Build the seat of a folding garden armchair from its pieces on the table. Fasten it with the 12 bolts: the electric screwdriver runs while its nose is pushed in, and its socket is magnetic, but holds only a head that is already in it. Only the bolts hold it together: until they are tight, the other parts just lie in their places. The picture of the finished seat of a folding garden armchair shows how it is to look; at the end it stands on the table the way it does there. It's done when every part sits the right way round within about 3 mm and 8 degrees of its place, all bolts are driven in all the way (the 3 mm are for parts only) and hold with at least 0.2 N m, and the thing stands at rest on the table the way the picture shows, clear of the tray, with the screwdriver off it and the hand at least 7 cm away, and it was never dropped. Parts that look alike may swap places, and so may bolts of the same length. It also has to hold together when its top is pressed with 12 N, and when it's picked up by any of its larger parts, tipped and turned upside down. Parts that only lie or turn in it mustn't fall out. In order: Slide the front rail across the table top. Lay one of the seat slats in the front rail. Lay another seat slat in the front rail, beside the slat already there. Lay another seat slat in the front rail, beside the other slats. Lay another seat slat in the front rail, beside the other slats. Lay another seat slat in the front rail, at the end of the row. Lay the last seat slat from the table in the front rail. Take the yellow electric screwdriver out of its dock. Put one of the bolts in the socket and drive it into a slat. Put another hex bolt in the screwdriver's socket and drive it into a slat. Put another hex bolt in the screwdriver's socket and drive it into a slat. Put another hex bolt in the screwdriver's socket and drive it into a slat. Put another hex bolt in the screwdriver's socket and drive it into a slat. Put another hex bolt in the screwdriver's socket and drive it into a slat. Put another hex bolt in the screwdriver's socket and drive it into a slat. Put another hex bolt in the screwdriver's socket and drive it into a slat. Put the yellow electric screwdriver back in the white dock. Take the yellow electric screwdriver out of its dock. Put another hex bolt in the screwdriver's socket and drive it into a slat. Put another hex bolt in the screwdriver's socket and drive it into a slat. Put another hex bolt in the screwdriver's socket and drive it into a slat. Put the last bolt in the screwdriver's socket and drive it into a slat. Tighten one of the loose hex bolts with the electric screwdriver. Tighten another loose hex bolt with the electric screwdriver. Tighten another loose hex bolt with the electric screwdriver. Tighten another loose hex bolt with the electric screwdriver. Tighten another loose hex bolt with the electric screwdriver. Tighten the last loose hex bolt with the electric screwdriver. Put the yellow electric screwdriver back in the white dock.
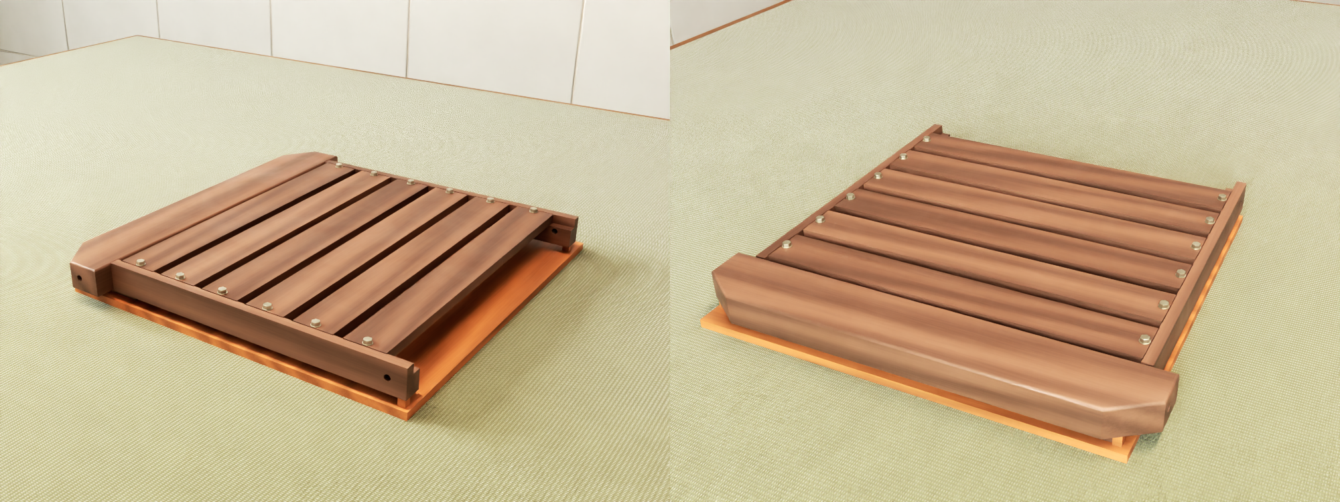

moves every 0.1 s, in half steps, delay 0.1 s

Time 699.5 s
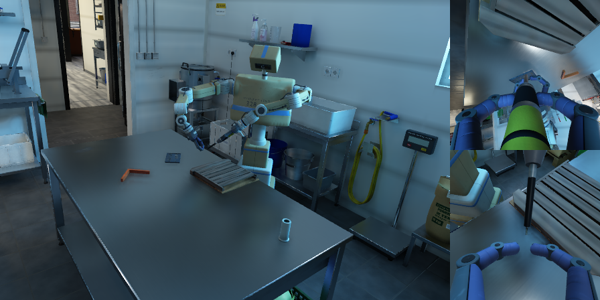C522 R479696746562578493495495400014t500484630i500515631e445623802 L510675742428569508470480407024t500522630i500481630e613608745

R464492511457436522500 L590478485498500475500
R465502513457434522500 L598486483497500466500
R465500513457430522500t500501500 L606486480497500462500
R466500514459430521500i500499500 L607488482497502462500
R468500513462430522500t500501499i500498499 L609490481496502460500e511444514
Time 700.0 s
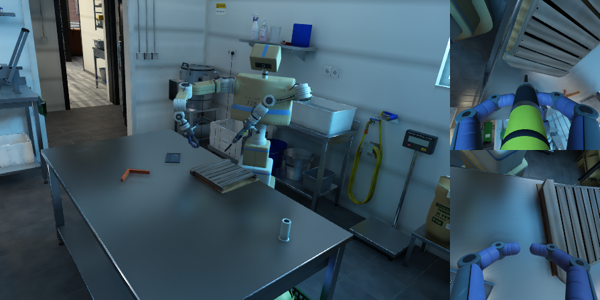C522 R469696748550587494552464423013t500485630i500514630e443615803 L534672737447585506466485407024t500522630i500481630e623593743

R468500513465428523500t500503499i500495498 L609490478496500460500
R468500513469426522500 L608490476498500459500
R465498513469424522500t500502499i500496498 L610488475498500459500
R467500512472424520500t500499501i500502502e501476494 L606488477497500462500
R467500512475424521500t500499501i500502502 L601490481496500464500e491468520
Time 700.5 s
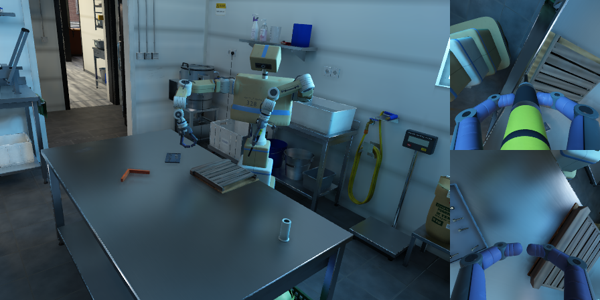C522 R459697751536593495592463484005t500488629i500510628e442611805 L562670730479598503462494408024t500522630i500481630e626580746

R468498513476422522500e505482492 L589492484497500469500
R469496510478420521500 L565488490497500476500e483476511
R468506513482420521500e503492493 L537496498499500484500
R467504512484420520500t500501500 L517498501
R468494509486420519500 L506492501
